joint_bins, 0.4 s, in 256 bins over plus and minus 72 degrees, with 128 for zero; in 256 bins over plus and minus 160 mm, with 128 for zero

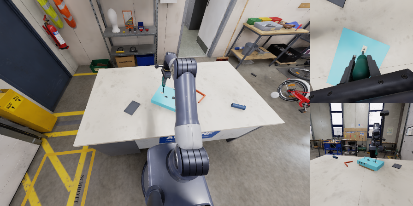R joints 3 65 42 9 75 78, 687 0 219, -2 15 -99, 99 11 0, 31. Torso joints 586. Base. Head -6 54. Camera 15 146 842, 58 -6 -81, -10 -99 0

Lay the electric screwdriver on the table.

128 128 128 128 128 128 0 128 128 128 128 128 128
